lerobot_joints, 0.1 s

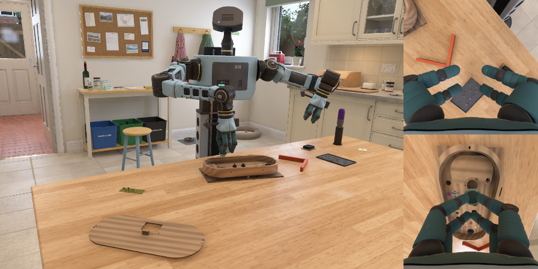R joints 76 37 -82 84 82 -85 -134, 531 -155 862, 0 8 -100, -100 0 0, 11, tips 18 -10 131, 19 17 131, -19 6 130, -19 -6 130. L joints 41 68 -35 108 97 -102 5, 400 291 931, -17 -30 -94, -87 50 0, 31, tips 19 23 109, 19 -23 109, -19 -23 109, -19 23 109. Torso joints 664. Base. Camera 1655 -577 1228, -93 26 -25, 27 96 2
{"right_j1.pos": 75.6, "right_j2.pos": 36.6, "right_j3.pos": -81.9, "right_j4.pos": 84.1, "right_j5.pos": 81.8, "right_j6.pos": -84.6, "right_j7.pos": -133.6, "right_grip.pos": 9, "right_thumb_x.pos": 18.5, "right_thumb_y.pos": -9.7, "right_thumb_z.pos": 130.6, "right_index_x.pos": 18.6, "right_index_y.pos": 17.0, "right_index_z.pos": 130.5, "right_middle_x.pos": -18.6, "right_middle_y.pos": 6.4, "right_middle_z.pos": 129.8, "right_ring_x.pos": -18.6, "right_ring_y.pos": -6.4, "right_ring_z.pos": 129.8, "left_j1.pos": 41.1, "left_j2.pos": 68.0, "left_j3.pos": -35.1, "left_j4.pos": 108.4, "left_j5.pos": 97.3, "left_j6.pos": -101.6, "left_j7.pos": 5.0, "left_grip.pos": 27, "left_thumb_x.pos": 18.6, "left_thumb_y.pos": 23.4, "left_thumb_z.pos": 109.3, "left_index_x.pos": 18.6, "left_index_y.pos": -23.3, "left_index_z.pos": 108.8, "left_middle_x.pos": -18.6, "left_middle_y.pos": -23.0, "left_middle_z.pos": 109.1, "left_ring_x.pos": -18.6, "left_ring_y.pos": 22.9, "left_ring_z.pos": 109.1, "t1.pos": 664.5, "forward.pos": 0.0, "left.pos": 0.0, "turn_left.pos": 0.0}

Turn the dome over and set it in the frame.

{"right_j1.pos": 73.4, "right_j2.pos": 36.1, "right_j3.pos": -82.7, "right_j4.pos": 82.9, "right_j5.pos": 80.3, "right_j6.pos": -82.2, "right_j7.pos": -134.6, "right_grip.pos": 0, "right_thumb_x.pos": 18.6, "right_thumb_y.pos": -6.1, "right_thumb_z.pos": 129.2, "right_index_x.pos": 18.6, "right_index_y.pos": 11.4, "right_index_z.pos": 128.8, "right_middle_x.pos": -18.6, "right_middle_y.pos": 2.3, "right_middle_z.pos": 127.9, "right_ring_x.pos": -18.6, "right_ring_y.pos": -2.3, "right_ring_z.pos": 127.9, "left_j1.pos": 41.1, "left_j2.pos": 68.0, "left_j3.pos": -35.1, "left_j4.pos": 108.4, "left_j5.pos": 97.3, "left_j6.pos": -101.6, "left_j7.pos": 5.0, "left_grip.pos": 28, "left_thumb_x.pos": 18.6, "left_thumb_y.pos": 23.5, "left_thumb_z.pos": 109.2, "left_index_x.pos": 18.6, "left_index_y.pos": -23.2, "left_index_z.pos": 108.9, "left_middle_x.pos": -18.6, "left_middle_y.pos": -22.9, "left_middle_z.pos": 109.0, "left_ring_x.pos": -18.6, "left_ring_y.pos": 23.6, "left_ring_z.pos": 108.9, "t1.pos": 664.5, "forward.pos": 0.0, "left.pos": -0.1, "turn_left.pos": 0.0}
